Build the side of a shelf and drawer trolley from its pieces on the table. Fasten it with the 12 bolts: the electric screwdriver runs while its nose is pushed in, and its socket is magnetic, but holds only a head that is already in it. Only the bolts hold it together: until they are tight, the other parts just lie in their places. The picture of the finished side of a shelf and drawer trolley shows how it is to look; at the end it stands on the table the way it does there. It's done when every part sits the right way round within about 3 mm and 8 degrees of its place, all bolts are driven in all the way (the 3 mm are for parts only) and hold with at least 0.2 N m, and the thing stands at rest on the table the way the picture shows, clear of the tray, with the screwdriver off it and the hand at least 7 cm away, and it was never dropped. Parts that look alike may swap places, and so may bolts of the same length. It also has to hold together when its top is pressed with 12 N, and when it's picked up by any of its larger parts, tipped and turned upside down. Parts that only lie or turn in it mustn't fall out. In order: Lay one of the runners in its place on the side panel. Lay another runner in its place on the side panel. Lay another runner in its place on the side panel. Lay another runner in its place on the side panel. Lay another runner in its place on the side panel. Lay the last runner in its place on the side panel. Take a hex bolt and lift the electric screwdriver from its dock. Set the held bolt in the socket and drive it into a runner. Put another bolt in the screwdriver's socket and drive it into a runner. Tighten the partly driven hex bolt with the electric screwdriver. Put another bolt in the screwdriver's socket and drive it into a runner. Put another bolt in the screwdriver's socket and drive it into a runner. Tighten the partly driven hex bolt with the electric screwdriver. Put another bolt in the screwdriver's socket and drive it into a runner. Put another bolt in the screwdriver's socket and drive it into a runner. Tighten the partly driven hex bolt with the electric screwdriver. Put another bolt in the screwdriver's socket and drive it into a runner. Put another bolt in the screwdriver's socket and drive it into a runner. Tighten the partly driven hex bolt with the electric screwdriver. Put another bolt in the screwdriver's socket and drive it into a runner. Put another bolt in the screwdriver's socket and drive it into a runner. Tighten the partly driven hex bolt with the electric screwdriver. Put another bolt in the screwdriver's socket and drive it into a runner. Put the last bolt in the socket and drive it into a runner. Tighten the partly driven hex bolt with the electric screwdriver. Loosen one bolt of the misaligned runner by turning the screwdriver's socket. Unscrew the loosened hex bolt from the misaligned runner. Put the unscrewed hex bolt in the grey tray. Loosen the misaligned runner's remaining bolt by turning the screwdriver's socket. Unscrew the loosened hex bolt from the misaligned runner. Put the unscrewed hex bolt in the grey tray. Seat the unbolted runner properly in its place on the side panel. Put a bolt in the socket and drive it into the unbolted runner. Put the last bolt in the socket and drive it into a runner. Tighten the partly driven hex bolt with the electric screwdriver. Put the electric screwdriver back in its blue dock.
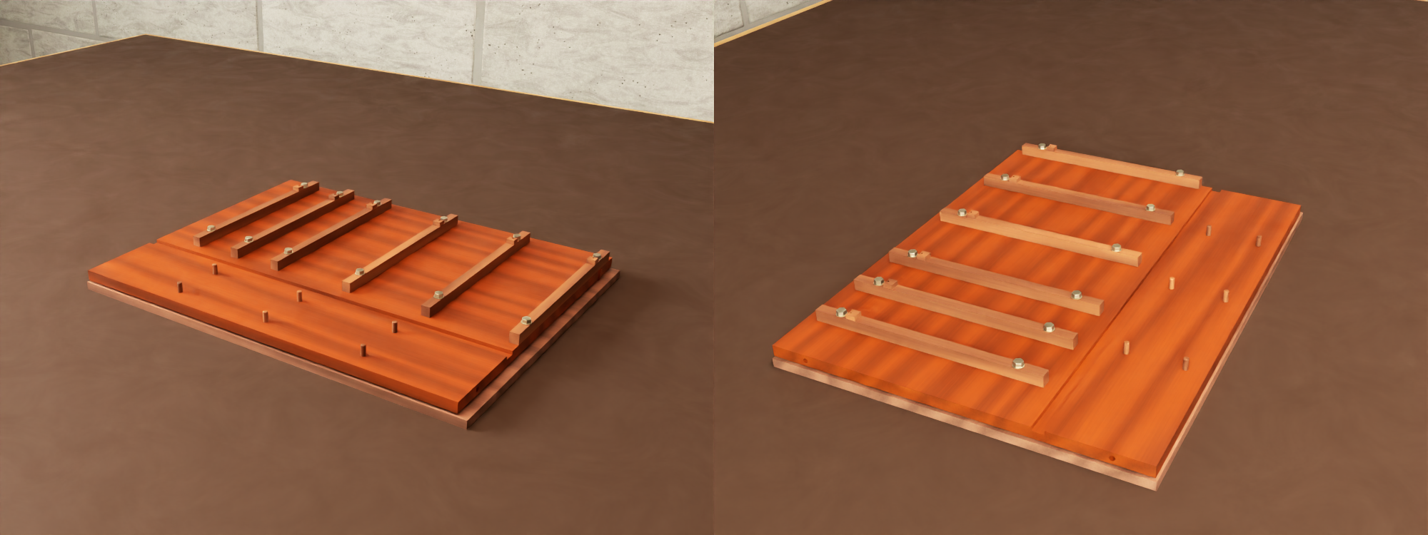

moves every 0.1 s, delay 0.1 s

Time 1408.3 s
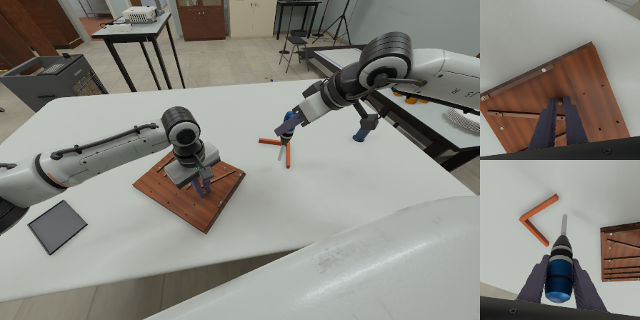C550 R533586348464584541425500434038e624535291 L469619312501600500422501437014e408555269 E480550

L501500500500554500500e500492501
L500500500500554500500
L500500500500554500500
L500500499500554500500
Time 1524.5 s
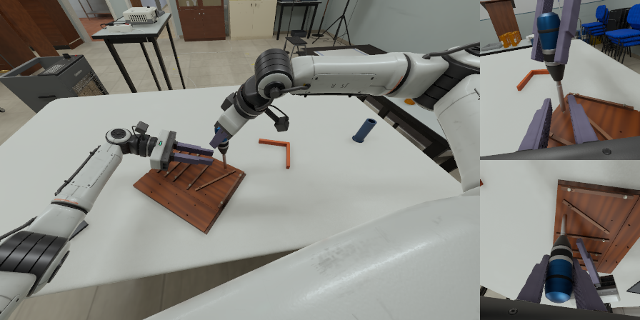C550 R482592341452583527452500412038e588533319 L473608337594533508508501400029e411582258 E480550

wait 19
R500501500
hold
R501501501500504500500
R502501502500512500500
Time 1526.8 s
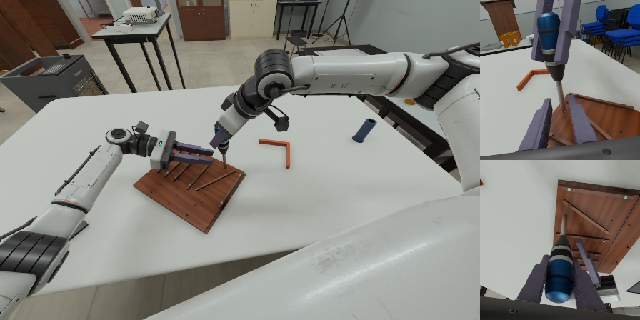C550 R482592341452583527452500412038e588533320 L473608337594533508508501400029e411582258 E480550

R502501502500516500500
R502501502500517500500
R502501503500517500500e486494505
R502501503500517500500
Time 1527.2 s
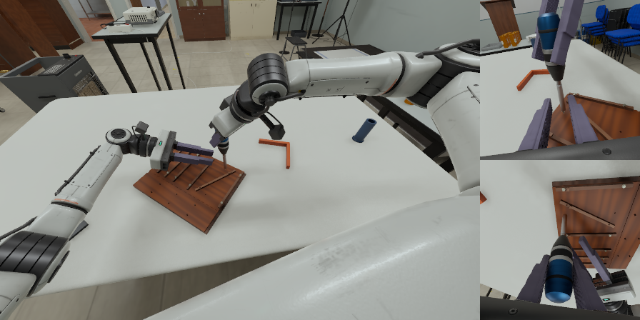C550 R483592342458583537434500425038e585533321 L473608337594533508508501400029e411582258 E480550

R502501503500517500500
R502501502500517500500
R503500502500517500500 L503501500
R503501502500517500500 L507503500500500500503
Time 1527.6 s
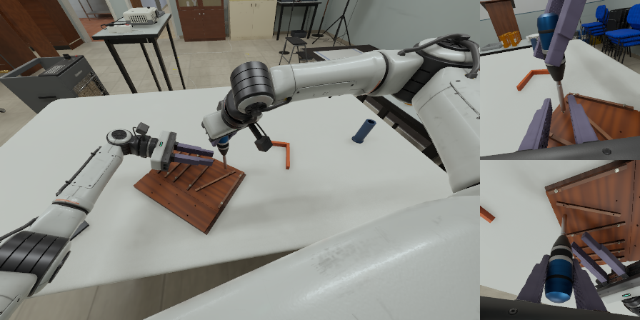C550 R484592342469583546417500444038e577532323 L473608337594533508508501400029e412582258 E480550

R503501502500517500500 L511504501
R502501501500517500500 L512505501500500500496
R502501501500517500500 L512505500
R502501501500517500500 L512505500500500500491
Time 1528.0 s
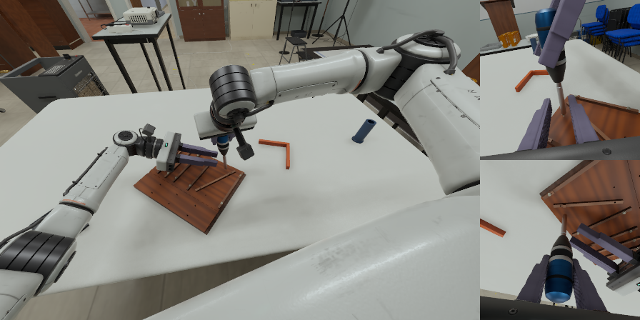C550 R485592342482583552405500468038e568531324 L477610337594533508508501400032e414583258 E480550

R502501501500517500500 L512505500
R502501501500517500500 L512505500
R502501500500517500500 L512505500
R502501500500517500500 L511505501
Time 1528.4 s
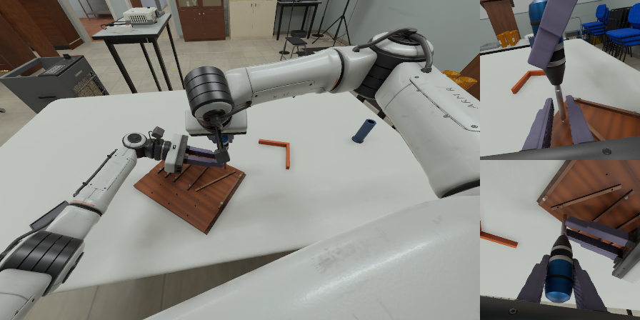C550 R486592342497583555400500494038e559530325 L483612337594533508508501400023e416585258 E480550

R502501500500512500500 L507504501
L503501500501500500503
hold
R500501501500500500500
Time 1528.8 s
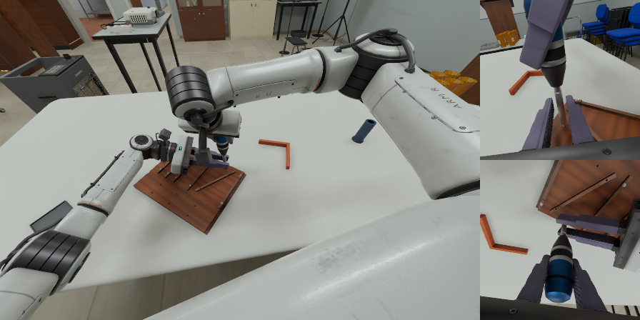C550 R487592342507583555401501511038e554531325 L486614338594533508508501400023e418586259 E480550

hold
L499501501499500500503
R500501500 L499500500499500500496
hold
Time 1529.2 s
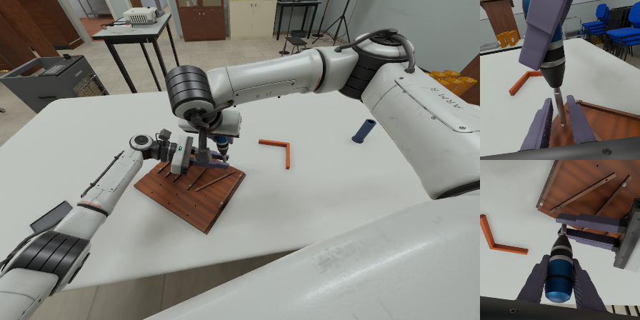C550 R487592342507583555401500511038e554531325 L486614338594533508508501400026e418586259 E480550

L500500500
hold
hold
hold
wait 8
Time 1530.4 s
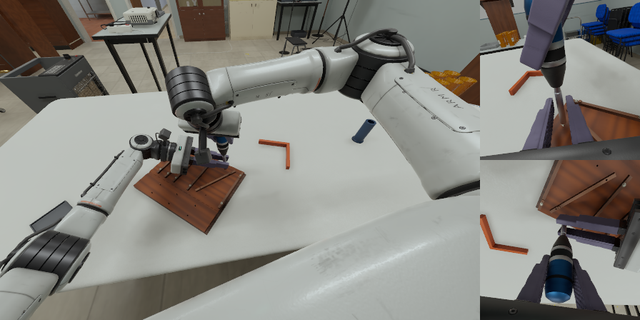C550 R487592342507583555401500511038e554531325 L486614338594533508508501400022e418586259 E480550

hold
hold
hold
hold
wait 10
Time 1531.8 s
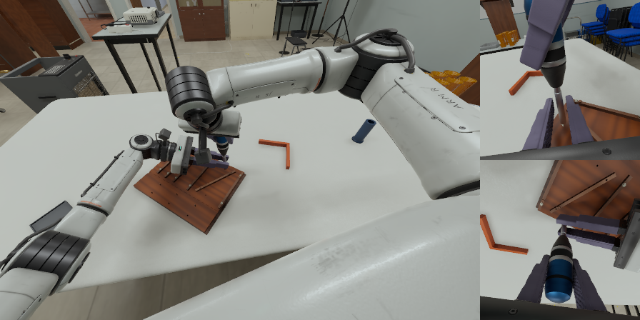C550 R487592342507583555401500511038e554531325 L486614338594533508508501400022e418586259 E480550

hold
hold
hold
hold
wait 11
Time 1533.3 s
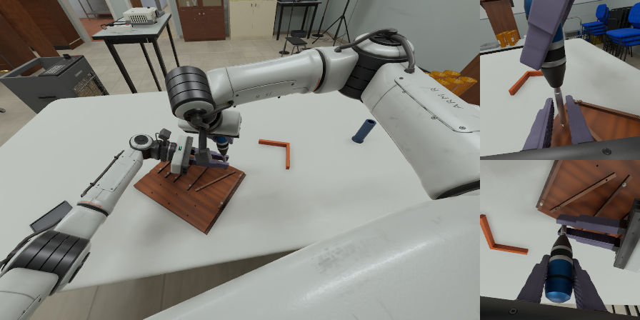C550 R487592342507583555401500511038e554531325 L486614338594533508508501400022e418586259 E480550

hold
hold
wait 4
R500499501
R500497501
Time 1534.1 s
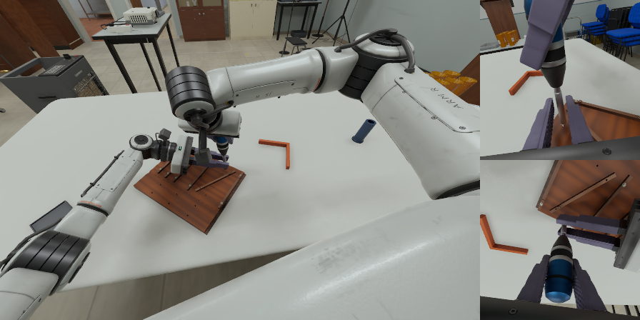C550 R487592342507583555401500511038e554531325 L486614338594533508508501400022e418586259 E480550

hold
R499497501
hold
R500500500
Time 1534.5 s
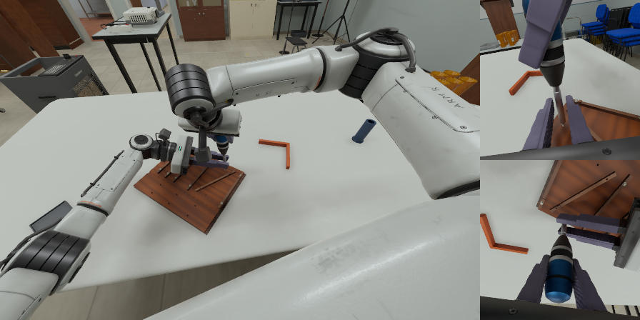C550 R487592342507583555401501511038e554530325 L486614338594533508508501400022e418586259 E480550

R500501500
R500501500
hold
hold
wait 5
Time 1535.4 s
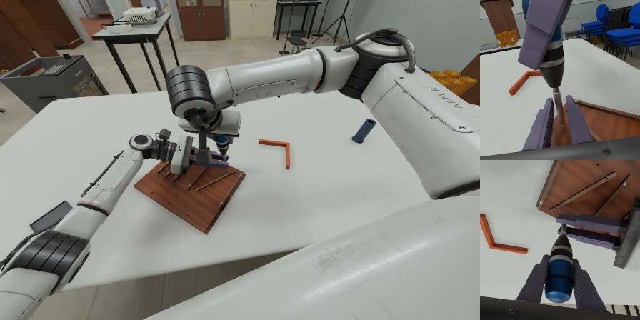C550 R487592342507583555401501511038e554531325 L486614338594533508508501400022e418586259 E480550

hold
hold
hold
hold
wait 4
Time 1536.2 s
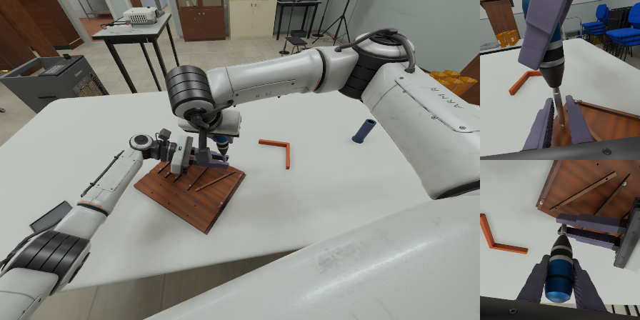C550 R487592342507583555401500511038e554531325 L486614338594533508508501400022e418586259 E480550

hold
hold
hold
hold
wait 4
